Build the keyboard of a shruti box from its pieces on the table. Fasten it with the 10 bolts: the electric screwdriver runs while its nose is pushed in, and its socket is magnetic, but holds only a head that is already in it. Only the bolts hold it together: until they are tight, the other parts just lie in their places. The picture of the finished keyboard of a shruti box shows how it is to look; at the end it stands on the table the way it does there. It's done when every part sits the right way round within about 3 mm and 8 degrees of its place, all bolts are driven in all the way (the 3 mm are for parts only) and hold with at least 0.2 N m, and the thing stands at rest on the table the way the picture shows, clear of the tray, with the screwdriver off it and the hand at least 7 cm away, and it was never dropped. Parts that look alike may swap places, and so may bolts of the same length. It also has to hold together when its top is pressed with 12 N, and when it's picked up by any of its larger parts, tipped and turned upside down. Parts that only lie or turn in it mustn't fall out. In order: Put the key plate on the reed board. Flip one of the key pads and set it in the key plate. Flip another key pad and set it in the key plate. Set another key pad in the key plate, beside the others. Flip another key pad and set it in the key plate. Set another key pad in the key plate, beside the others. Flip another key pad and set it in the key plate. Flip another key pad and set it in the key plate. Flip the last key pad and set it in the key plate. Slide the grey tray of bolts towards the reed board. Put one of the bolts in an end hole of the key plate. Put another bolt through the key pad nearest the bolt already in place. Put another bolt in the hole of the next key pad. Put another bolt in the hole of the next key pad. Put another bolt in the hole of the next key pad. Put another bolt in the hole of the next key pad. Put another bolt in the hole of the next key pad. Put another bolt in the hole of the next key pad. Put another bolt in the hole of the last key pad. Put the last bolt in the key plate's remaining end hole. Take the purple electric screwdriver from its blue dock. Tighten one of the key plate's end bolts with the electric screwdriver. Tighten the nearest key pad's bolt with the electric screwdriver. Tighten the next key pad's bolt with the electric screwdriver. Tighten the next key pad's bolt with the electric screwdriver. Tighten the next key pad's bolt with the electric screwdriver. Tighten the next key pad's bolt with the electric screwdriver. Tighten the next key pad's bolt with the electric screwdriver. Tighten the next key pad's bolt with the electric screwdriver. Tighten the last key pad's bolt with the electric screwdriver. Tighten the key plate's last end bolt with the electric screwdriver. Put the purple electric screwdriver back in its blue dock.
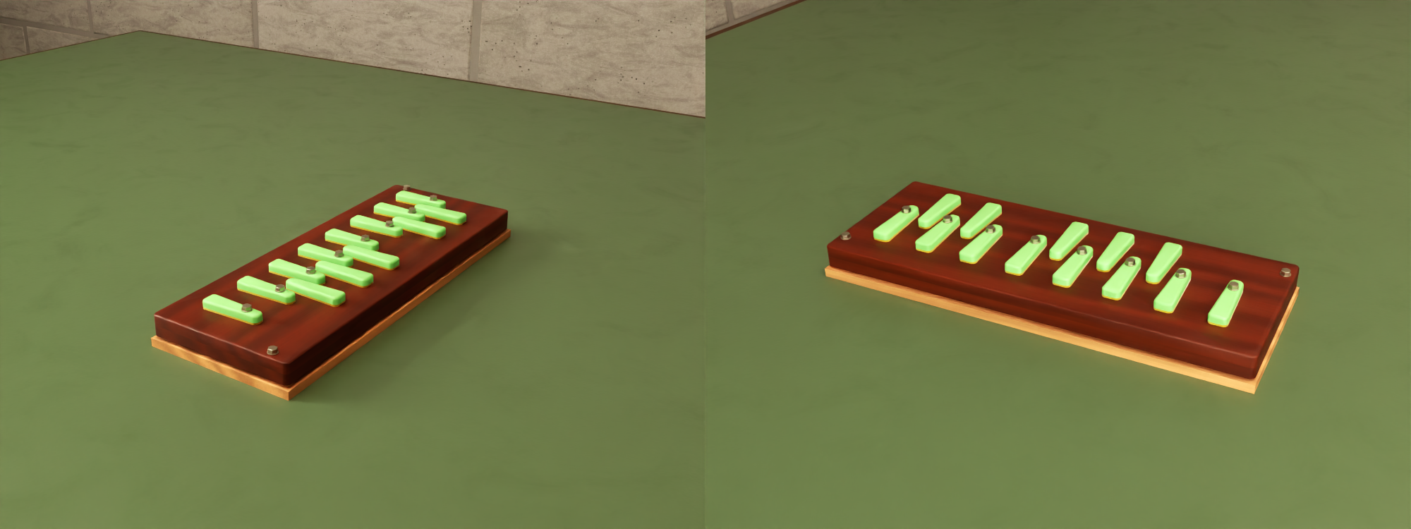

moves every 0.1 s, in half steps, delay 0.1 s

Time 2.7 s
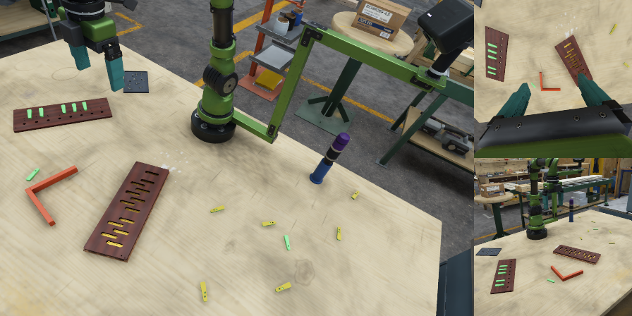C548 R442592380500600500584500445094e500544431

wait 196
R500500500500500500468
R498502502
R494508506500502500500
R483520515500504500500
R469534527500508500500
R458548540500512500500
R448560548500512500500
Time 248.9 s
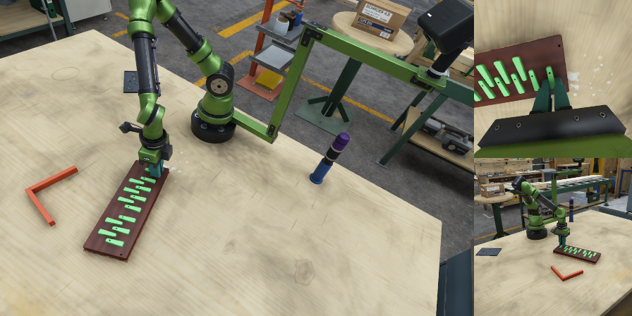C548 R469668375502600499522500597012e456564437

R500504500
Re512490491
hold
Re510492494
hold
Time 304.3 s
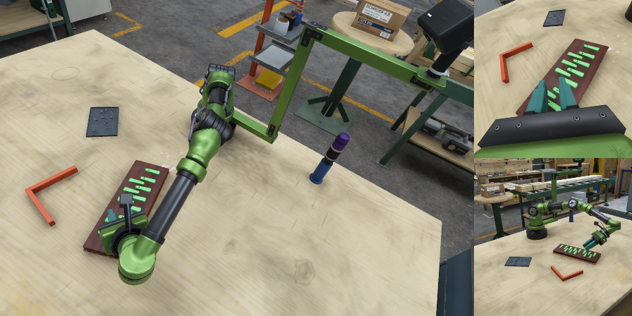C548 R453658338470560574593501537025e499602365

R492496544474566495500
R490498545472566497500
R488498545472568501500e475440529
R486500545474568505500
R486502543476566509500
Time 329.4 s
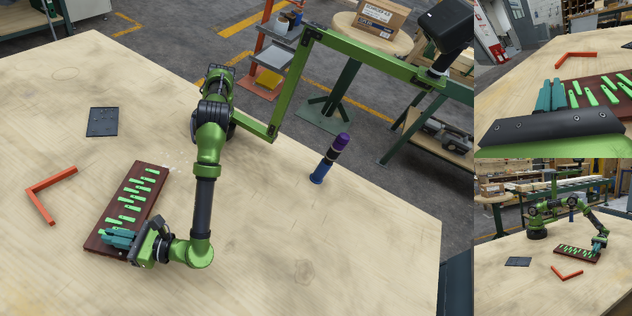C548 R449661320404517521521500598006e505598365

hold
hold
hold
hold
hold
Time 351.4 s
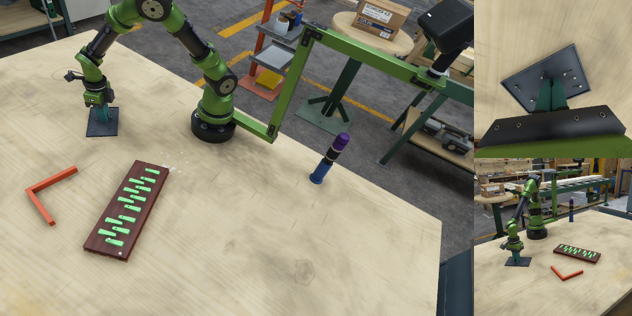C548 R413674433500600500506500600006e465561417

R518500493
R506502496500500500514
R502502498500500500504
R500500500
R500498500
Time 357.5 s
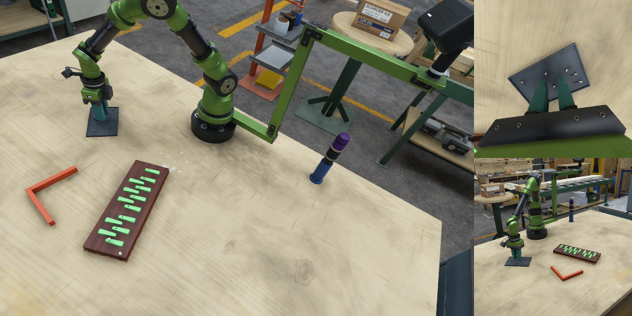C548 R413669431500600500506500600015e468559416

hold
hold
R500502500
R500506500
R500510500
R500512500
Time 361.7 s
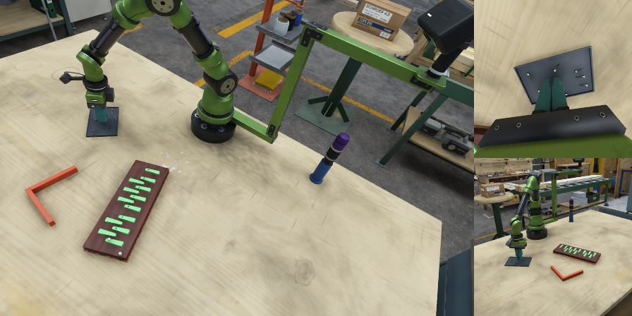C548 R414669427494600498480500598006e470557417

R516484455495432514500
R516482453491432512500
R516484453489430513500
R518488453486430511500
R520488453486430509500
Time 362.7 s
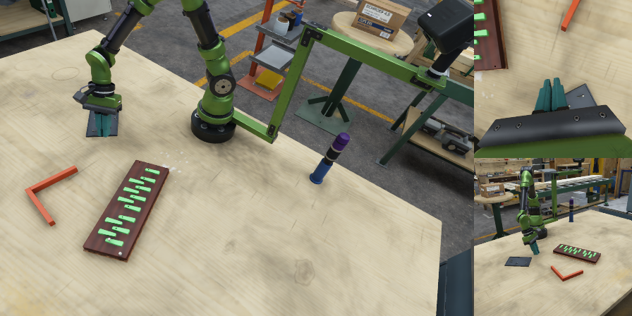C548 R425662401499594465400500504006e477550432

R526500457484430495500
R526500459484430495500
R526498461484430493500e456526504
R528498461486430491500
R528500463488432491500
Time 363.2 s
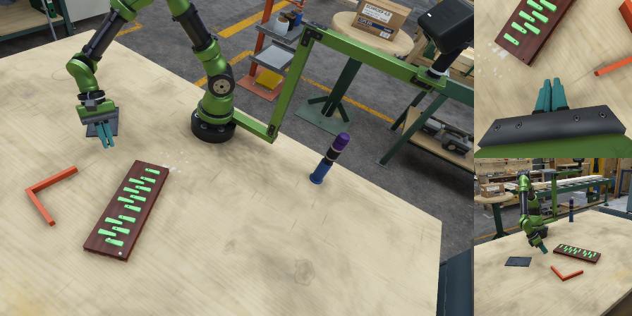C548 R432661390530587460420500441006e467555433

R528500463489430488500
R526498465491430486500
R525498469493432488500
R523500471498432492500
R521500471500430496500
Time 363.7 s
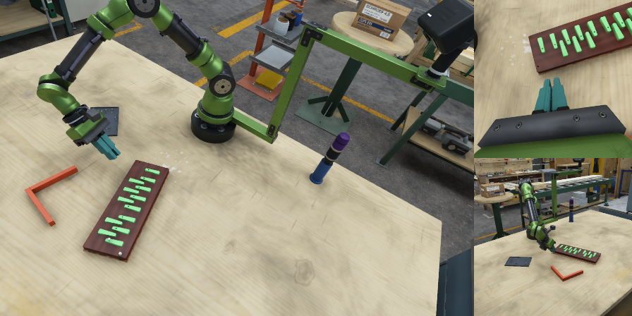C548 R440661379560579488480500402006e454568424

R517500469500430504500
R513500469498430510500
R513500469497430512500
R513500467496432510500
R512500465498432504500
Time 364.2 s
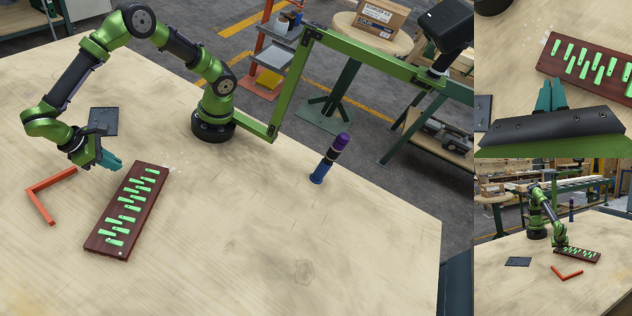C548 R444661371549583525546500411006e456573410

R513502467502430498500
R513500469508432494500
R511500469514432491500
R509498468518432489500
R509498468522432491500
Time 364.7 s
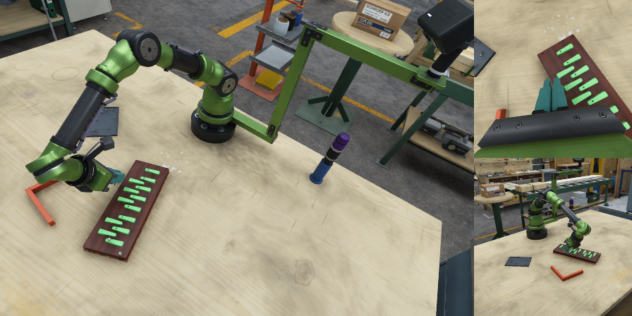C548 R447661362527577558591500458006e462583391

R507496470526434493500
R507494470528434495500
R503494468532436499500
R501492468534438502500
R500492466534438506500
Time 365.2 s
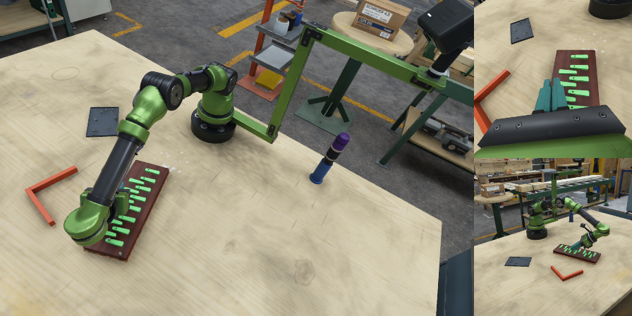C548 R448659354490558581599501512006e475592376

R502492464535436510500
R502492462529436515500e559510479
R504492458523436515500
R506492452517432513500
R508494448513430513500
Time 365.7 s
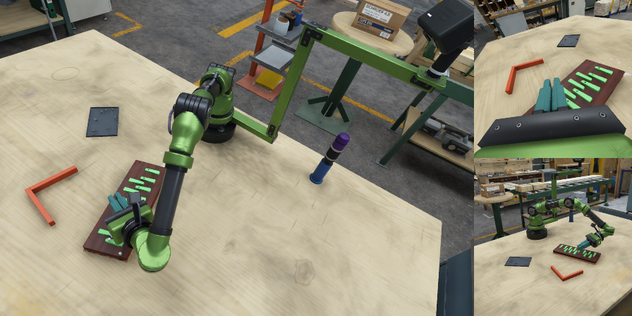C548 R449657343436532570574500567006e494597367

R508494448509434514500e524470507
R508496450507438512500
R506504460504450510500
R507512472502464508500
R503518484502480504500
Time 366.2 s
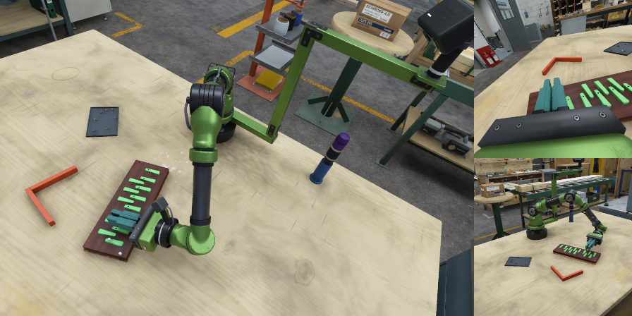C548 R451657330405518526526500596006e501590369

R500518492
R498512498
R500504500500500500500
R500502502
hold
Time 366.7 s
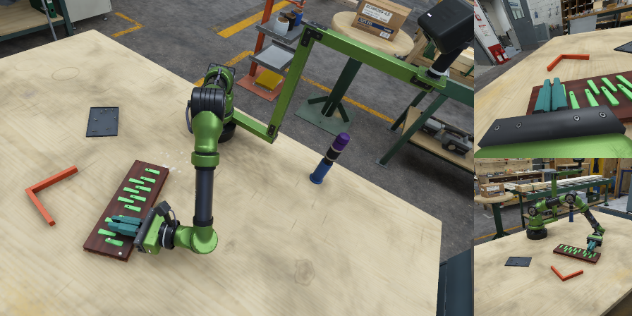C548 R451660328404517520521500598006e501591368

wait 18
R498502500
R498506500
R500506498
R500504498
R500502500
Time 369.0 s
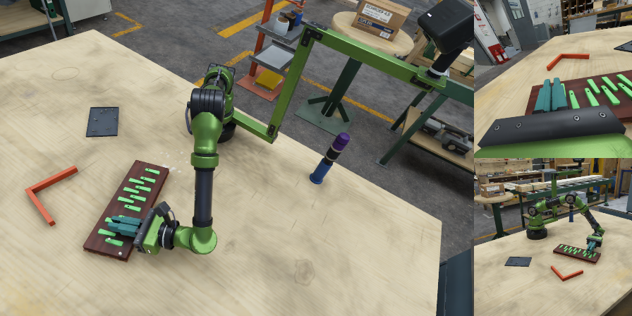C548 R451661328404517520521500598006e501592368

hold
hold
hold
hold
hold
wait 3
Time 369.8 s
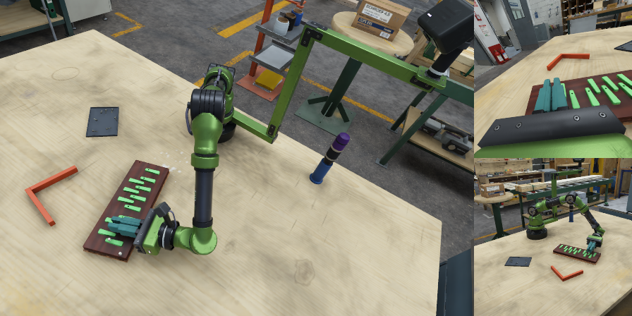C548 R451661328404517520521500598006e501592368

hold
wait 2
R502500502
R502498502
hold
R500498500
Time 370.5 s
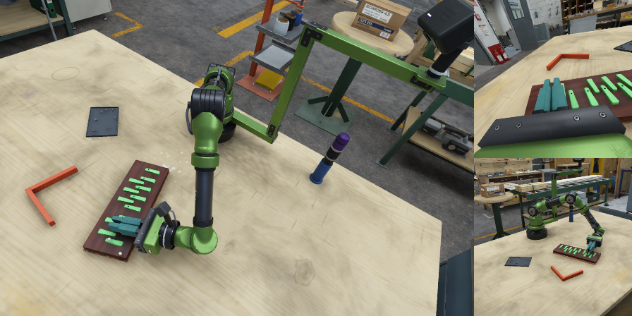C548 R451661328404517520521500598006e501592368

hold
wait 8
R500502500
R500504500
R500504500
hold
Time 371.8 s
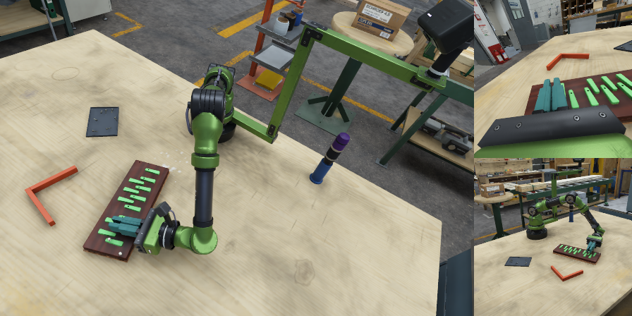C548 R451661328404517521521500598006e501592368

hold
hold
hold
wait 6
R500504500
R500508500
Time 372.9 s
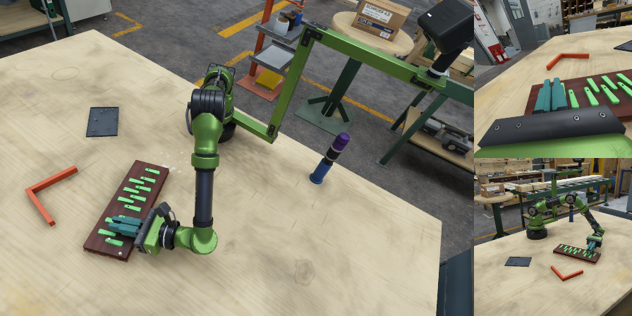C548 R451661328404517520521500598006e501592368

R500508500
R500506500
R500504500
hold
R500502502
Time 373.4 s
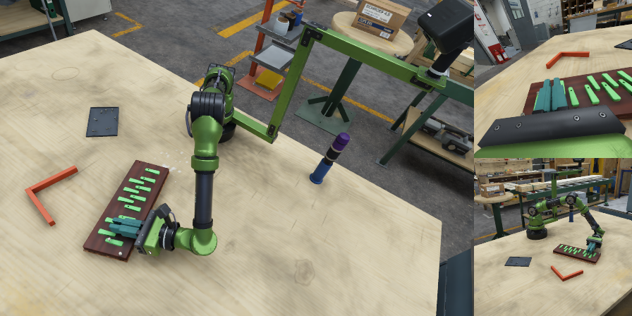C548 R451663328404517520521500598006e502594367

hold
hold
hold
hold
hold
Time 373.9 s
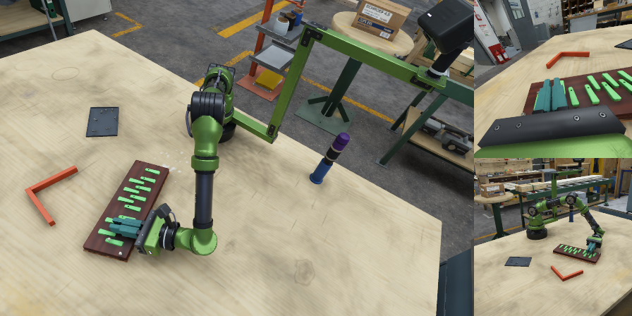C548 R451663328404517520520500598006e502594367

hold
hold
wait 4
R500502502500500500514
R500502502500500500507
hold
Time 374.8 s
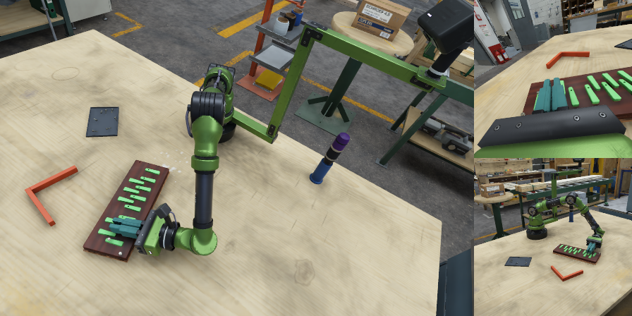C548 R451663328404517520520500598006e502594367

hold
hold
hold
hold
R500498498
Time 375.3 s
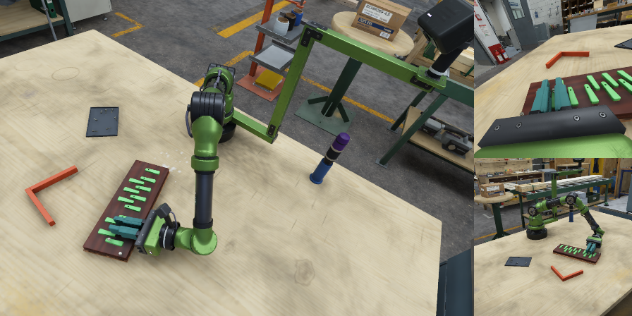C548 R451663329404517520520500598013e501594367

R500496500
R498490504500504498500e490494504
R496484510500510496512
R489480527498524492500
R486480547493538486500
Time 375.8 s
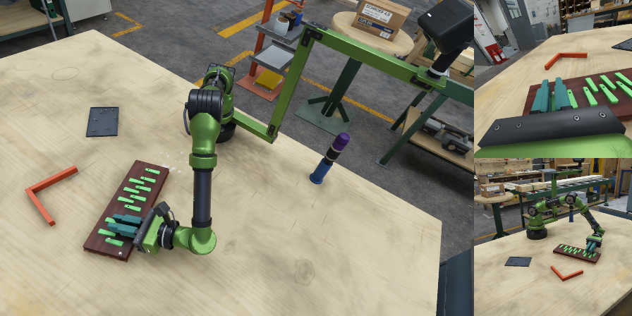C548 R450660330405519526526500597013e499591368

R483482563491552480500
R481488573489562478500
R482490577485566481500
R481492575481568481500e435484527
R481496573479568483500
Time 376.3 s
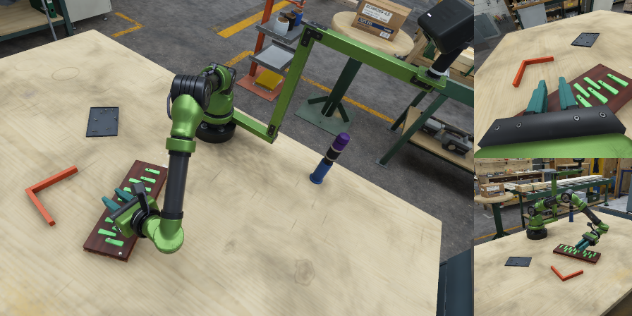C548 R446657349437540566572500569025e486586374

R479496571477566487500
R481498569475566489500
R483500567476568491500
R483502567476568495500e427476569
R483502565474566499500
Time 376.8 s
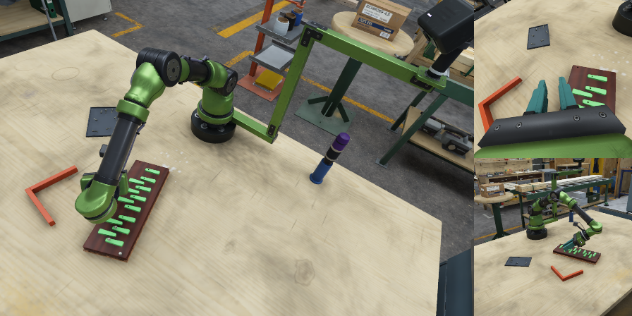C548 R440656368491562578599500511025e467580388

R481502561474566503500
R479504555474566507500
R477504555474566509500
R477502555476566511500
R475502555479568515500
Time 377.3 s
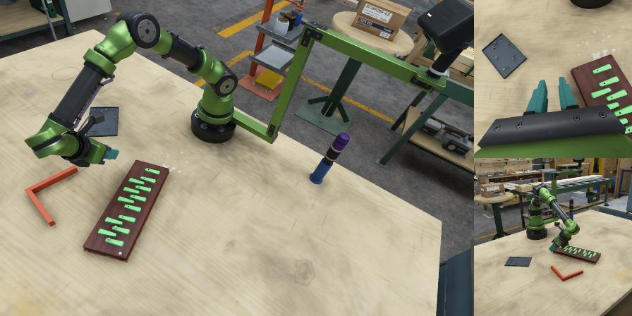C548 R435657385530580552586500450025e456571412

R473502555481568519500
R471502555483566521500e508464580
R467502558485566523500
R465506558489566525500
R463508560493566524500
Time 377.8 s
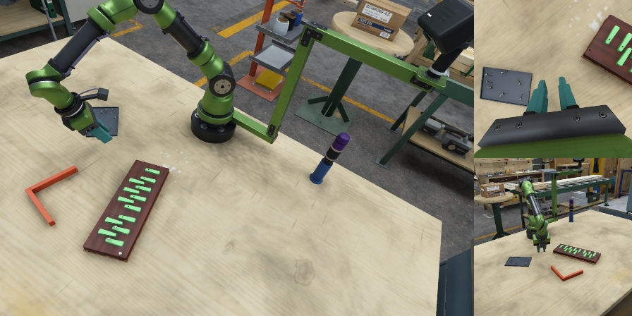C548 R427658399536591518544500410025e458563429

R463510560495566526500e531472523
R461514560497566526500e534474502
R459514560501566526500
R459512562505566526500
R465516558509560524500
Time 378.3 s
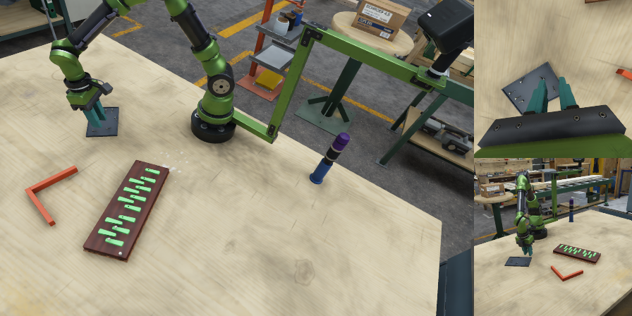C548 R417661416517599497482500402025e466556435

R470522549509550520500
R482522535507534512500
R491518520504518506500
R496512508502508504500
hold
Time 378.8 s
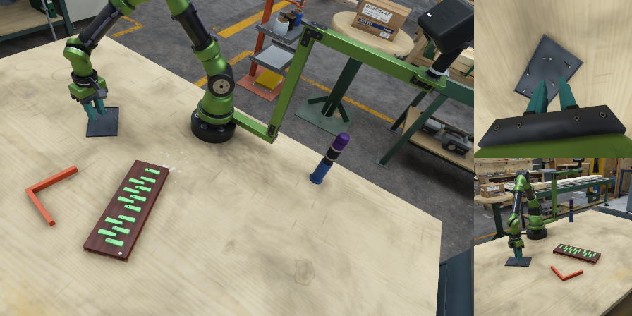C548 R410666427501600500444500417025e466556435

hold
R500500500
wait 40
R500500500500500500485
hold
R502502502
R500510502
R500520500500502500500
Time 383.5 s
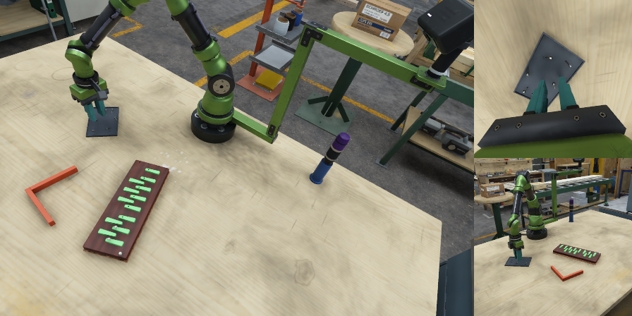C548 R410668428500600500443500418025e466556435

R500524500
R500524500500502500500
R500520500
R500516498
R500510498
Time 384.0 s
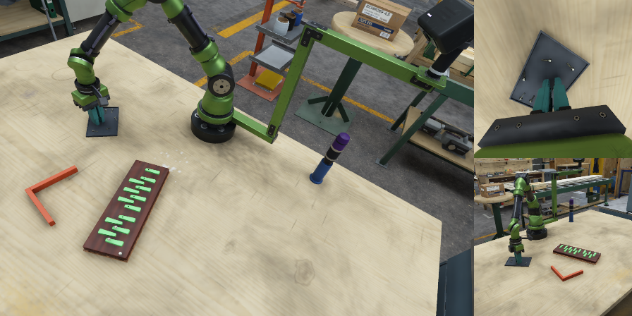C548 R410674428500600500442500418010e462559435

R500504500
R500504500500500500490
hold
hold
hold
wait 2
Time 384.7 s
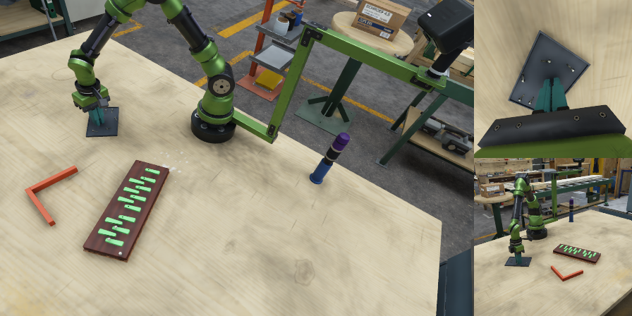C548 R410674427500600500442500418006e462559434

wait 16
R500502500
R502498498500498498500
R504490494500494498500
R509480484496482494500
R519474469493468488500
R528470457493454484500
R534470448493442478500
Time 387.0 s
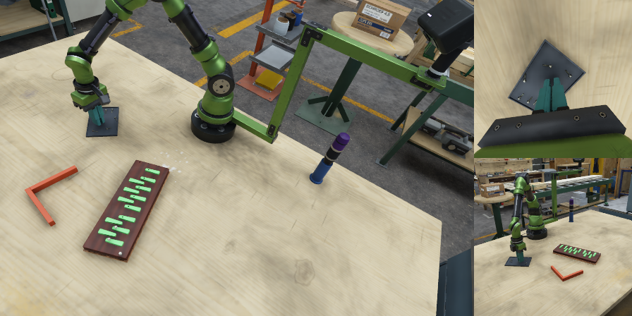C548 R412670424505600498454500411006e464558435

R538474446493438474500
R537480444497436474500
R538484446501436474500
R540488448503436474500e479520475
R540492450505436474500
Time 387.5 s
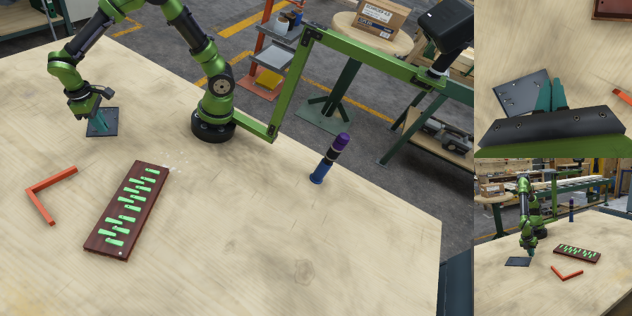C548 R422663409528596504511501401006e462560431

R536494450509434476500
R534496450513434477500
R532498452515436479500
R530498455517436481500
R528496453519436485500
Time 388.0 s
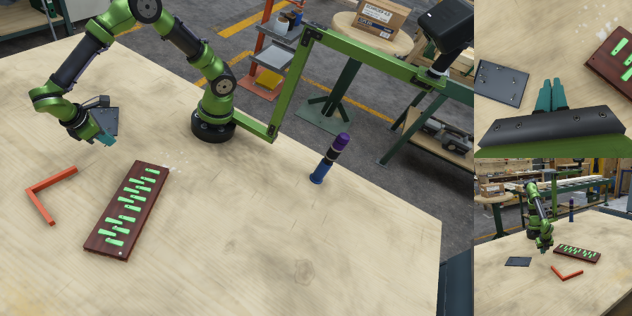C548 R432662395538586535567500426006e457567418

R526496451521436487500
R524496451524434489500
R522498449526434493500
R522500447526436495500
R519500445526436499500
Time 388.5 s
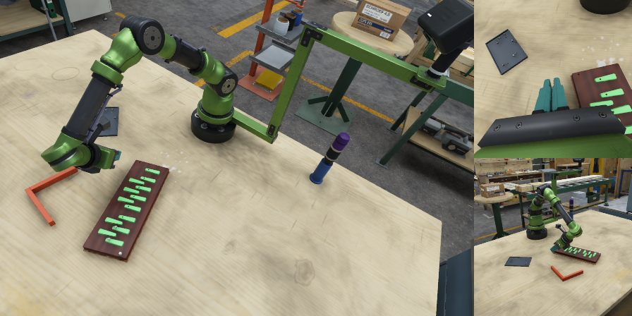C548 R439661381514571569598501480006e462575397

R517496443524436503500
R517494441524436505500e558520445
R519494441524434507500
R519494439523434511500
R517494437521436515500
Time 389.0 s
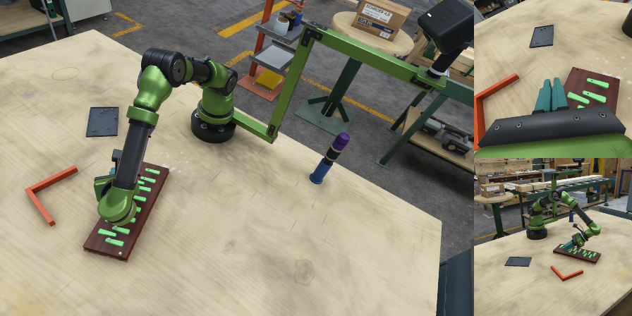C548 R444659365465552578591500541006e478581380

R517492433521436517500
R519488431519434517500
R521488431515436519500e553500488
R521490433511440522500
R519496441507448520500
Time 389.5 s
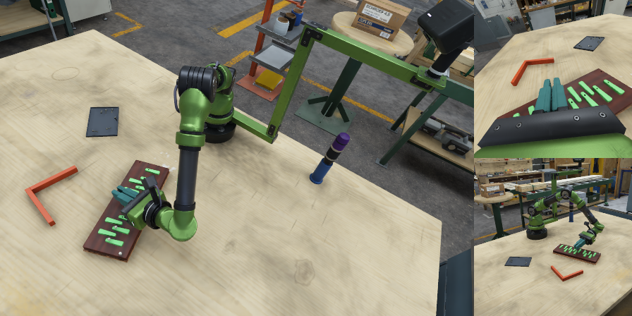C548 R449657347417529548550500587006e496583373

R514506457505462514500
R507514474502478508500
R503518488500490504500
R500514498500496500500
hold
